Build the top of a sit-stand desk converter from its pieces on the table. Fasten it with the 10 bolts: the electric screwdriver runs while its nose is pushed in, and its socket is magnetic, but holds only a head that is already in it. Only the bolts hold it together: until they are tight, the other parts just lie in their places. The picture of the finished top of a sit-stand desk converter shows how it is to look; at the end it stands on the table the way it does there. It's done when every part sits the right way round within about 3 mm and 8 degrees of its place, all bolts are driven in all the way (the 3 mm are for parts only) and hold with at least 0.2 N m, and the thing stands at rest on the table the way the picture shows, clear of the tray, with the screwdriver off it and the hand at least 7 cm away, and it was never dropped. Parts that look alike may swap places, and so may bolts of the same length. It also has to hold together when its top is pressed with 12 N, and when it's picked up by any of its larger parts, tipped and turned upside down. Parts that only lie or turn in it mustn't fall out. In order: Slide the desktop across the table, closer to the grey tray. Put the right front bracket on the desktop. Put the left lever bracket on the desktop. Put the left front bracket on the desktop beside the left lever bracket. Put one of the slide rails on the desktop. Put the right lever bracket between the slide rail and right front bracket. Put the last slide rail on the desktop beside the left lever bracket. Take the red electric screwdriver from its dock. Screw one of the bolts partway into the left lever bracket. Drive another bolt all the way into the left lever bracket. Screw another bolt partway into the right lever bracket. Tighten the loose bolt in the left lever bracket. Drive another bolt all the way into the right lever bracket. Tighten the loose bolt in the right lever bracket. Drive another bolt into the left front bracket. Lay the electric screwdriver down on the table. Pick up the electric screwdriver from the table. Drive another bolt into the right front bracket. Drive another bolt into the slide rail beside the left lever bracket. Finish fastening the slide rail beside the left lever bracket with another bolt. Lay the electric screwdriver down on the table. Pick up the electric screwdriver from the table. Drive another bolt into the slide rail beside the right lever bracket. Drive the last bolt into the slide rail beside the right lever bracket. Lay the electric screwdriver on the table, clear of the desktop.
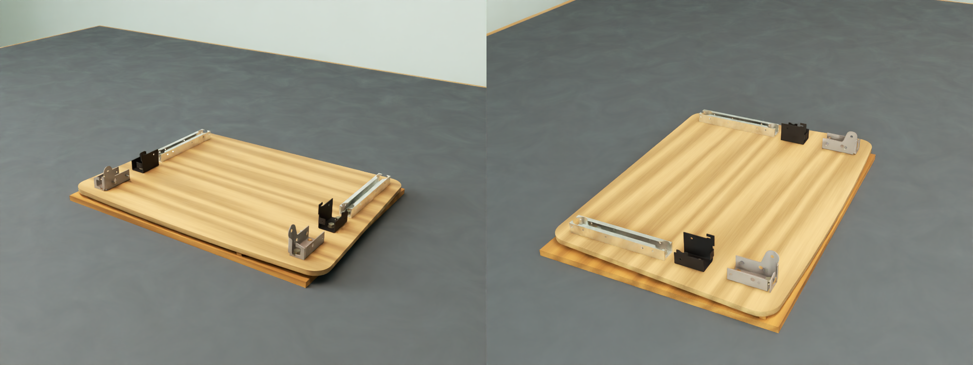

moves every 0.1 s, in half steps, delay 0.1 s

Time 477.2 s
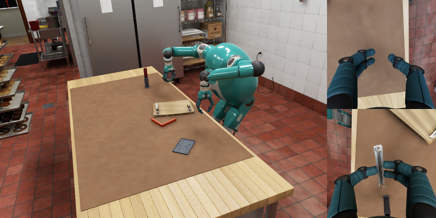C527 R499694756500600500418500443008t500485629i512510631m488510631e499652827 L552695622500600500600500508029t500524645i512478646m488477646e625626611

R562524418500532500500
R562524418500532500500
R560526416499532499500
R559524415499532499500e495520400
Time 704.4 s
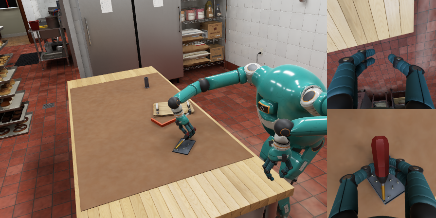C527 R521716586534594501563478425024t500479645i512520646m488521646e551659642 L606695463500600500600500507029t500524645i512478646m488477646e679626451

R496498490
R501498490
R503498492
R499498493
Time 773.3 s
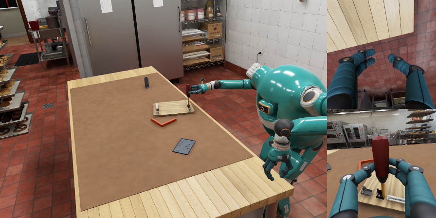C527 R533693700406505466466500594024t500479645i512521646m488521646e661689708 L606695463500600500600500507029t500524645i512478646m488477646e679626451

R499496501t500522490i500482493
R500496500t500522491m500481493
R500494500501498499500
R500492500i500483494
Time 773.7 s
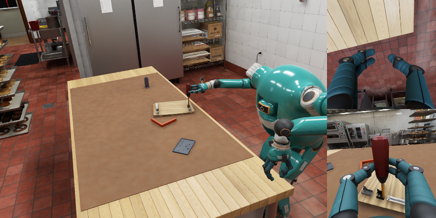C527 R533692700407505464464501593024t500479645i512521646m488521646e661688709 L606695463500600500600500507029t500524645i512478646m488477646e679626451

R500492500501498501500
R500494500500496503500t500522491
R500496500499496501500
R500496500500496500500
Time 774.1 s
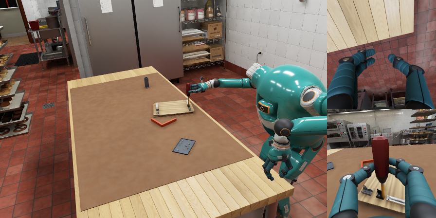C527 R532692700408505461461501592024t500479645i512521646m488521646e660689709 L606695463500600500600500507029t500524645i512478646m488477646e679626451

R500496500500496500500
R500496500500496500500
R500490500
R501484499500502500500
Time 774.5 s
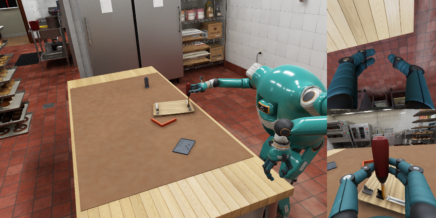C527 R532691700409505459459501591024t500479645i512521646m488521646e659688710 L606695463500600500600500507029t500524645i512478646m488477646e679626451

R501480499500504500500m500482493
R500482500
R500486500
hold
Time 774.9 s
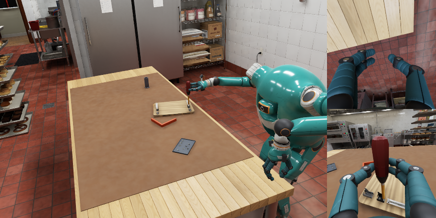C527 R532687700408505460460501592024t500479645i512521646m488521646e660686711 L606695463500600500600500507029t500524645i512478646m488477646e679626451

hold
hold
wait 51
R500492500
R500472500
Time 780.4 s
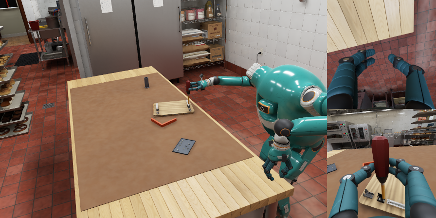C527 R532687700408505461461501592024t500479645i512521646m488521646e660685711 L606695463500600500600500507029t500524645i512478646m488477646e679626451

R501456499
R501456499
R500464500e501468516
R500480500
